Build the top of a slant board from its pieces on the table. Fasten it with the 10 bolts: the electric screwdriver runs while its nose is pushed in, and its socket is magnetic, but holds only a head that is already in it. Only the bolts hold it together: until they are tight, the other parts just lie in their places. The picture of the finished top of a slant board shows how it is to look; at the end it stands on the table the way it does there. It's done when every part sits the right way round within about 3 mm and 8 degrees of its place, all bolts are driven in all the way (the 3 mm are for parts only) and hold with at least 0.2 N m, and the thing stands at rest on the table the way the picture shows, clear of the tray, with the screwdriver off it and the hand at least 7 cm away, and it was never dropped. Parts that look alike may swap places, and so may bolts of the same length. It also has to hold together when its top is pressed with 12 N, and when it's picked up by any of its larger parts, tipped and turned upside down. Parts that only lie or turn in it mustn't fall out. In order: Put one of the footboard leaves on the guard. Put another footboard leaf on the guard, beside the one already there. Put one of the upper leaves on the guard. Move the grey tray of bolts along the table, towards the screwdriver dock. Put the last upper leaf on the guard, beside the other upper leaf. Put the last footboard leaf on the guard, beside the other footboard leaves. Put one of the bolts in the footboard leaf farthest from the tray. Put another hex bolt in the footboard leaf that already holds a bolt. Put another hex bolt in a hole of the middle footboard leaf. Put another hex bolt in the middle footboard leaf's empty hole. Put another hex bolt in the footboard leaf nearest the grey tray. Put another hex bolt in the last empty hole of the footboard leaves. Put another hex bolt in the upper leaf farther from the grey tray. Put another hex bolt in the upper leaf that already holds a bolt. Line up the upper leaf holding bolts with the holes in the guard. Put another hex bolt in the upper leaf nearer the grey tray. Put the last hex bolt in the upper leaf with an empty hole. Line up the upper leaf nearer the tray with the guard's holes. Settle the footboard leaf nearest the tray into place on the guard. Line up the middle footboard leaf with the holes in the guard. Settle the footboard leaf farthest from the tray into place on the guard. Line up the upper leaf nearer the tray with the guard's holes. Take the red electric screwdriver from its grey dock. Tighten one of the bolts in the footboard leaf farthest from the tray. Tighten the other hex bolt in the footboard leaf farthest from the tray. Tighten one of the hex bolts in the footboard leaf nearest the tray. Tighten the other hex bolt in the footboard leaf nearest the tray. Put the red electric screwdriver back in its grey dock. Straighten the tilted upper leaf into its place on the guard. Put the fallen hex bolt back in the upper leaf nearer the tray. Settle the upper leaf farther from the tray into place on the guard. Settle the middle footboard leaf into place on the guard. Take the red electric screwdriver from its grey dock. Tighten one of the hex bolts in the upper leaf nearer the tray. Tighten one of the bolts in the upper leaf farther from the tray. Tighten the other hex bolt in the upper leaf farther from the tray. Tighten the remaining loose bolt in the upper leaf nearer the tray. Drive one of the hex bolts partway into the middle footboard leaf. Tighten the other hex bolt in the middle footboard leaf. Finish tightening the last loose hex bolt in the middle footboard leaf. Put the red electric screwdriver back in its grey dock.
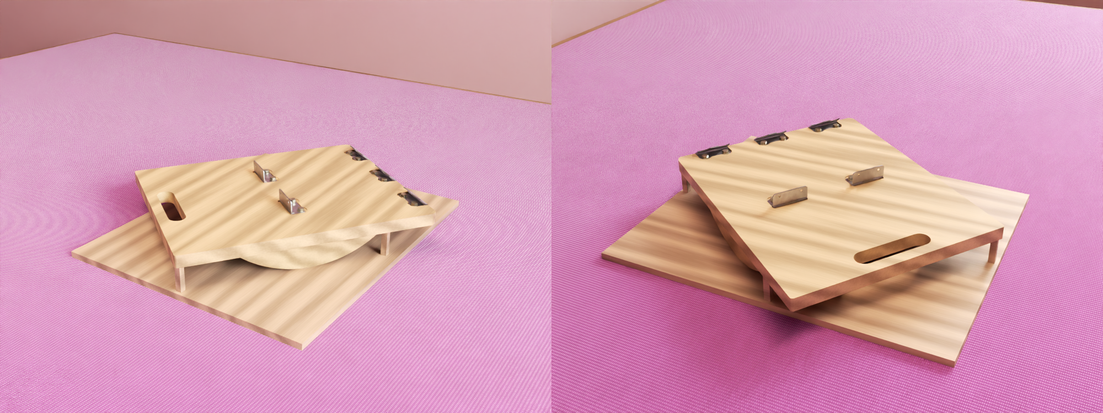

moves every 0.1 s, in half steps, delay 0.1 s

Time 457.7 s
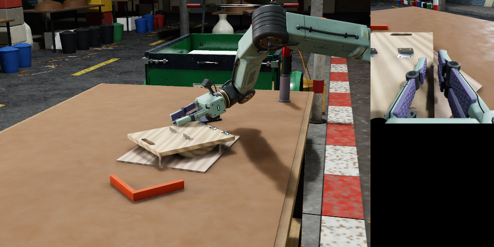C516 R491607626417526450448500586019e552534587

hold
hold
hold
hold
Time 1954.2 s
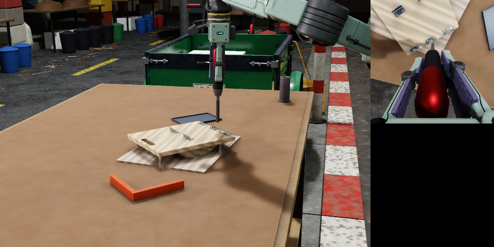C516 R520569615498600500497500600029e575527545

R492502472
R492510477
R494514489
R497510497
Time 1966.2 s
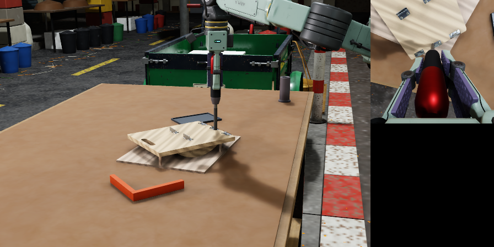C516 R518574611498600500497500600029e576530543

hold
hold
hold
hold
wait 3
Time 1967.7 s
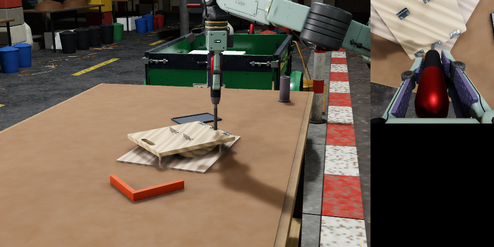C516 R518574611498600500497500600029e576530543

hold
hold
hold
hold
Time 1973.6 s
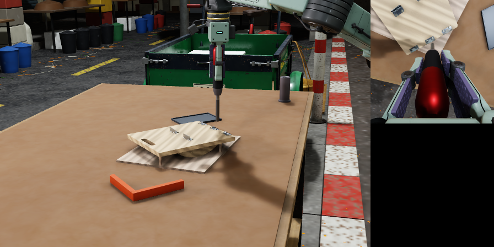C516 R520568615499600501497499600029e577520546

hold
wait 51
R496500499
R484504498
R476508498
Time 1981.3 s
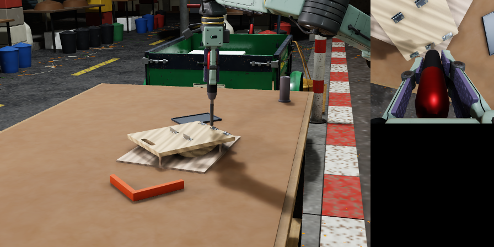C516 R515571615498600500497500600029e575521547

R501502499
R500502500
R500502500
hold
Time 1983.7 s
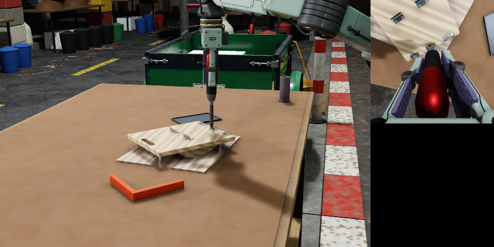C516 R515572615500600501497499600029e575522547

R496500499
R497500497
hold
hold
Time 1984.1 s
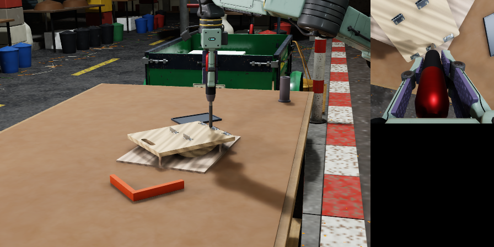C516 R514573614499600501497499600029e575522547

hold
hold
hold
hold
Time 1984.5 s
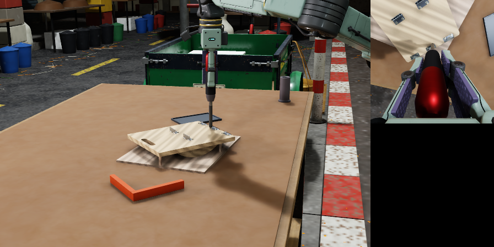C516 R514573614499600501497499600029e575522547

hold
hold
hold
hold
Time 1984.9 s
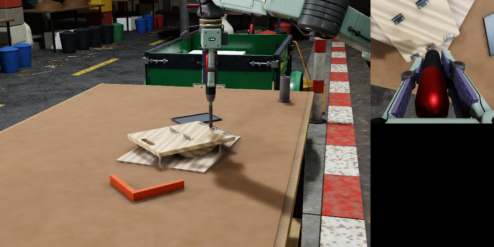C516 R514573614499600501497499600029e575522547

hold
hold
hold
hold
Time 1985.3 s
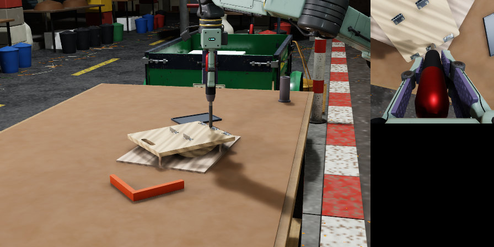C516 R514573614499600501497499600029e575522547

hold
hold
hold
hold
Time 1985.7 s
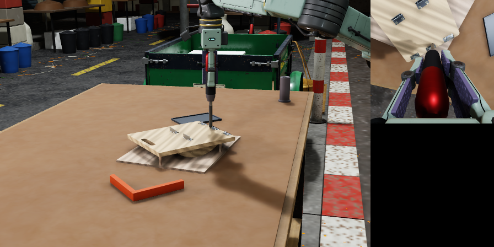C516 R514573614499600501497499600029e575522547

hold
hold
hold
hold
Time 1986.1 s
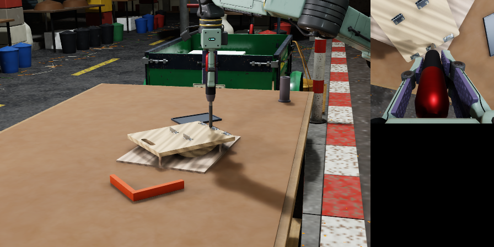C516 R514573614499600501497499600029e575522547

hold
hold
hold
hold
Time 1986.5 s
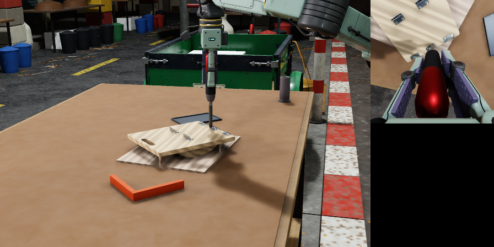C516 R514573614499600501497499600029e575522547

hold
hold
hold
hold
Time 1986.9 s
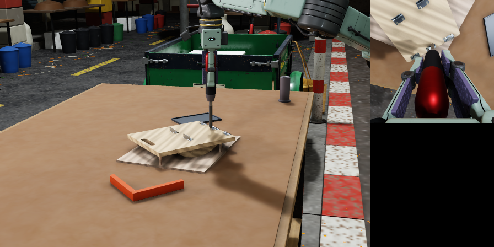C516 R514573614499600501497499600029e575522547

hold
hold
hold
hold
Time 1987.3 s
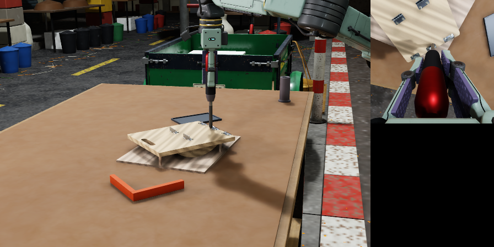C516 R514573614499600501497499600029e575522547

hold
hold
hold
hold
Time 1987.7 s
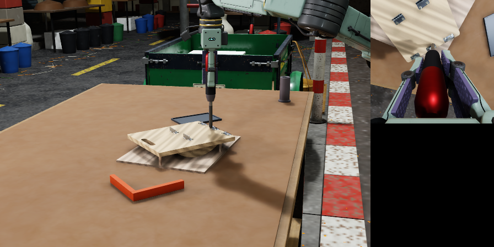C516 R514573614499600501497499600029e575522547

hold
hold
hold
hold
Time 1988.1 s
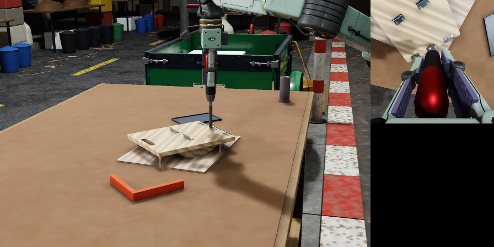C516 R514573614499600501497499600029e575522547

hold
hold
hold
hold
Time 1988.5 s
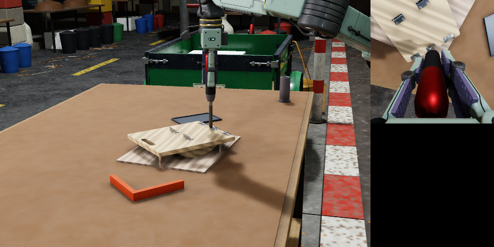C516 R514573614499600501497499600029e575522547

hold
hold
hold
hold
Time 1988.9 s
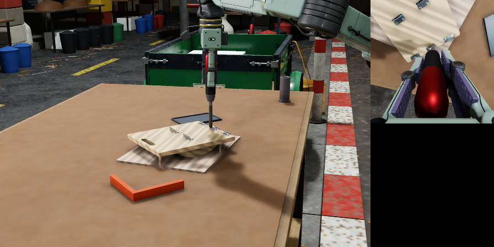C516 R514573614499600501497499600029e575522547

hold
hold
hold
hold
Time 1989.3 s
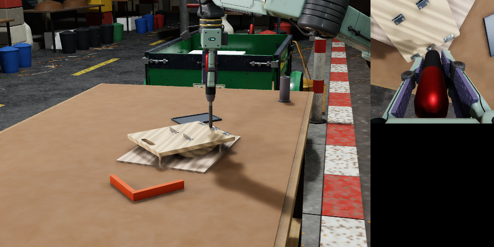C516 R514573614499600501497499600029e575522547

hold
hold
hold
hold
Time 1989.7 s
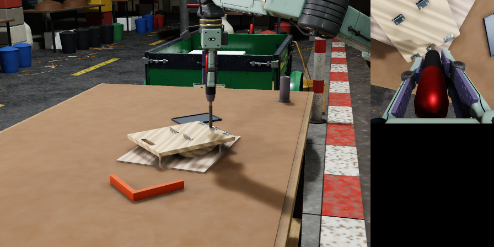C516 R514573614499600501497499600029e575522547

hold
hold
hold
R500500500
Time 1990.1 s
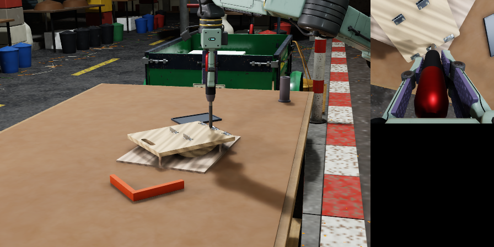C516 R514573614499600501497499600029e575522547

R501500501
hold
R503500503
hold
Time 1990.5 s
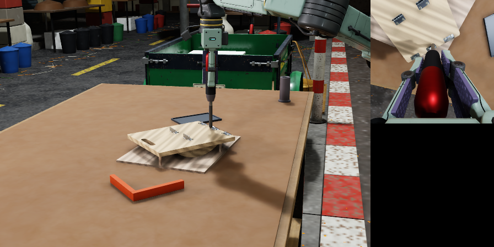C516 R514573614498600500497500600029e575522547

R503500503
hold
R501500504
hold
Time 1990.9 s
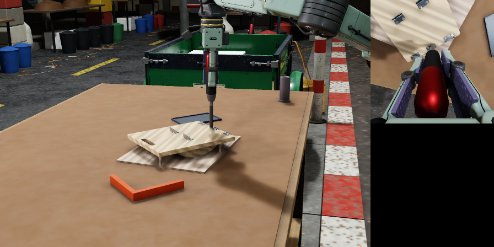C516 R515573615498600500497500600029e575521547

hold
R501500501
hold
hold
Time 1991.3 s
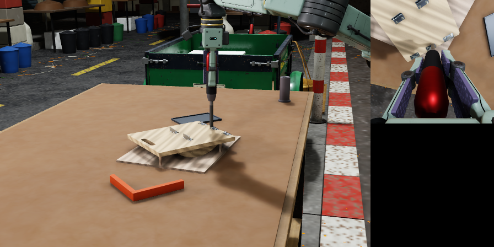C516 R515573615498600500497500600029e575521548

hold
hold
hold
hold
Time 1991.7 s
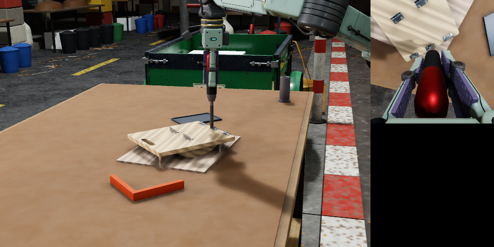C516 R515573615499600500497500600029e575522547

hold
hold
hold
hold
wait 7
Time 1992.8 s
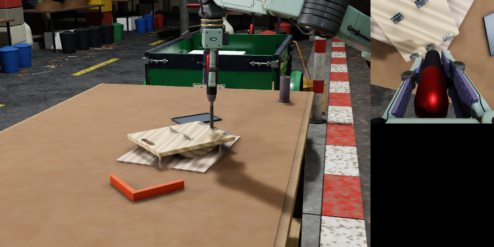C516 R515573615498600500497500600029e575522547

hold
hold
hold
hold
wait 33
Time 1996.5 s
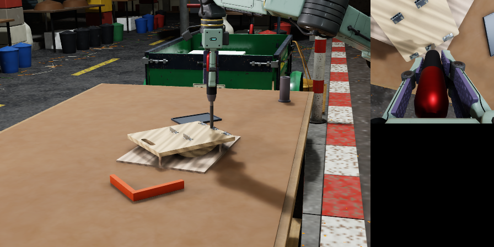C516 R515573615498600500497500600029e575522547

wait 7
R500500500
hold
R500502497
hold
hold
R500504500
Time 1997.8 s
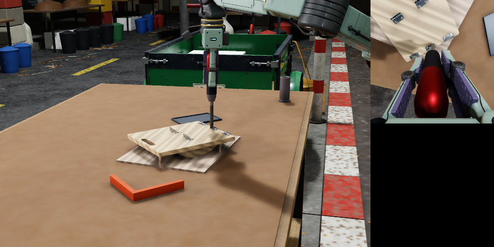C516 R515573615498600501497499600029e575522547

hold
hold
hold
R500502500
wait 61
R500502500
R500500500
R499498499
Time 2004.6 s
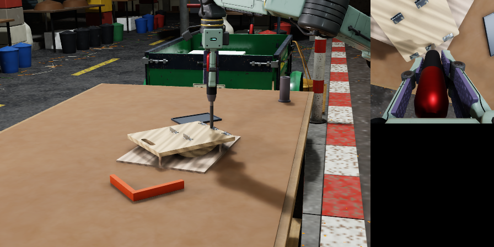C516 R515573615498600500497499600029e575522547

hold
hold
hold
hold
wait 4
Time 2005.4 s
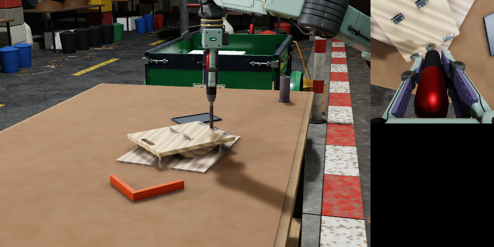C516 R515573615498600500497500600029e575522547

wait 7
R499500499
hold
R500500500
hold
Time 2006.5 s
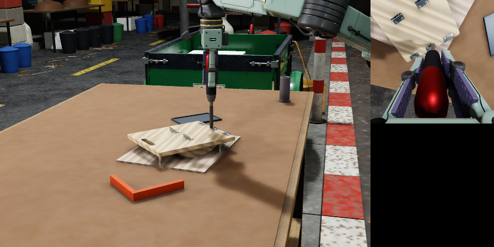C516 R515573615499600501497499600029e575522547

hold
hold
R499500501
hold
hold
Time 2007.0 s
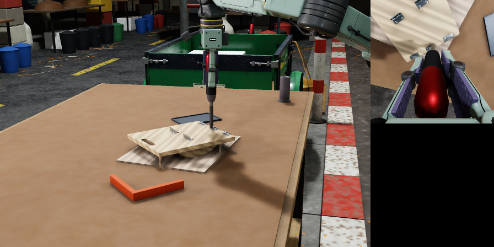C516 R515573615499600500497500600029e575522547

hold
hold
hold
hold
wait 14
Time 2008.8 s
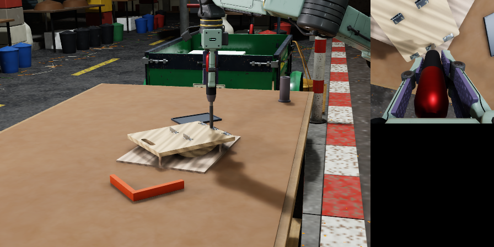C516 R515573615499600500497500600029e575522548

hold
hold
hold
hold
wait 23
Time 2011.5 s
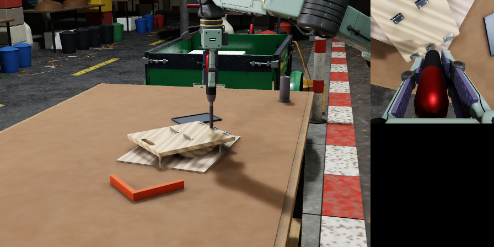C516 R515573615499600500497500600029e575522548

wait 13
R500500500
hold
hold
hold
R500502500
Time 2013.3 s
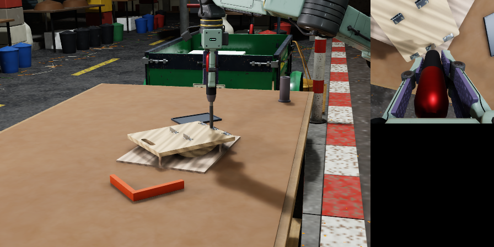C516 R515573615499600500497500600029e575522547

R500506500
R501508501
hold
R501506501
hold
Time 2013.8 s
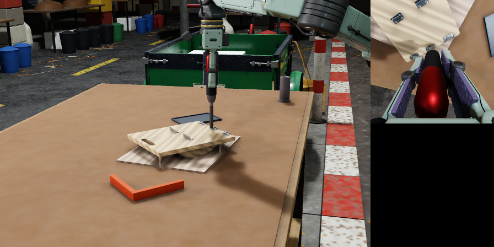C516 R515573615498600500497500600029e575522547

R500506500
hold
hold
hold
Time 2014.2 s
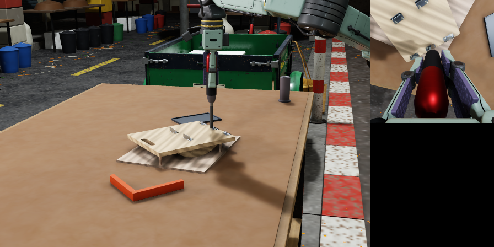C516 R515573615498600500497500600029e575522547

hold
hold
hold
hold
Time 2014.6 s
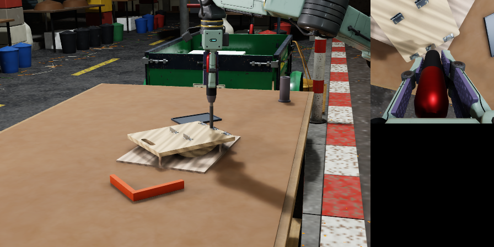C516 R515574615498600500497500600029e575522547

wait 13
R500506500
R501508499
R501510499
R501510499
R500510500
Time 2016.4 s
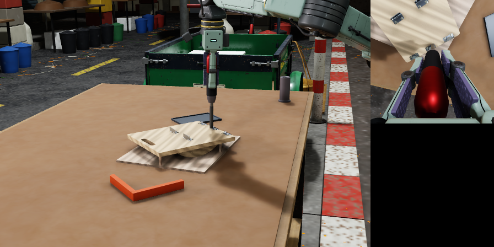C516 R515574615498600500497500600029e575522547

R500512500
hold
hold
R500510500
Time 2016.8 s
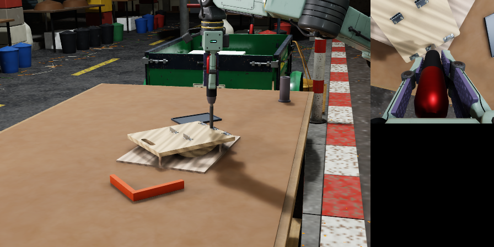C516 R515574615498600500497500600029e575522547

R500512500
hold
R499512499
hold
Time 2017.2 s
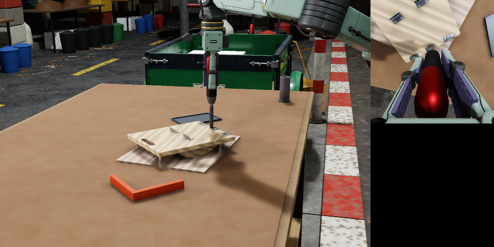C516 R515575615498600500497500600029e575523547

R501512499
hold
hold
hold
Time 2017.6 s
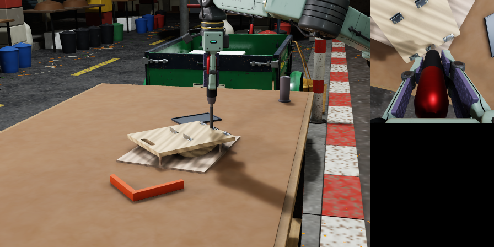C516 R515575615498600501497499600029e575523547

hold
hold
hold
R500510500499502499500
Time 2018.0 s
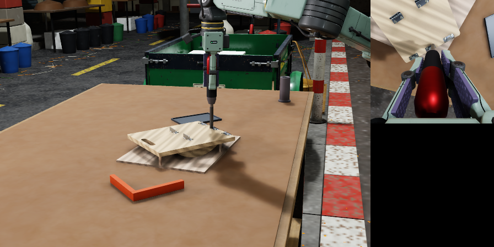C516 R515575615498600501496499600029e575523547

hold
hold
hold
hold
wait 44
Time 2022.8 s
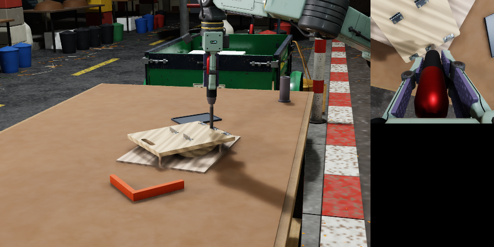C516 R515575615498600501496499600029e575523547

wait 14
R497506497501500496500
R493502493504500493500
R486502486510500487500
R480502480514500483500
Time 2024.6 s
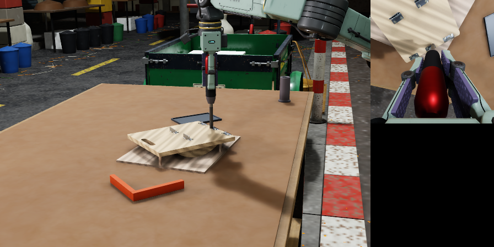C516 R514574614501600503496497600029e575523547

R475504477516500479500
R473504476516502479500
R475506477517500480500
R479508479514500483500
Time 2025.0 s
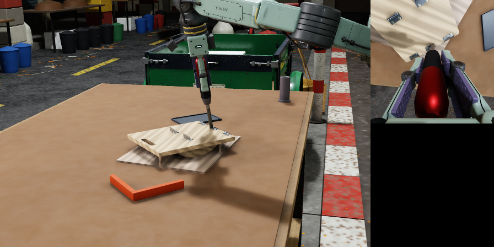C516 R509575609517597516495485599029e572529548

R483508483511500486500
R489508489509500489500
R493506493504500493500
hold
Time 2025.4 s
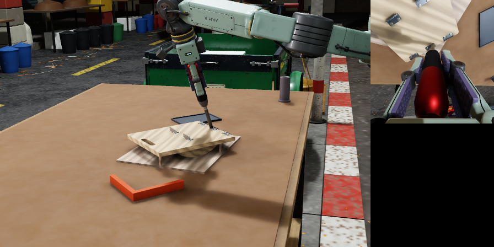C516 R505576606526593525492476597029e568535550

R500500500
R501498501
R500492500e503488503
R503486500499500501500
